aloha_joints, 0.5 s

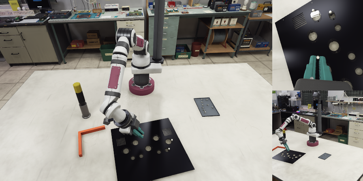R joints 14 54 76 -2 83 -121, 431 -20 69, -20 42 -89, 91 -25 -32, 6. Camera 883 -28 675, -78 -1 -62, 2 100 -3
[0.249, 0.946, 1.322, -0.030, 1.448, -2.108, 0.08]

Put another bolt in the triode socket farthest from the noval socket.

[0.351, 1.040, 1.154, -0.105, 1.330, -2.614, 0.00]
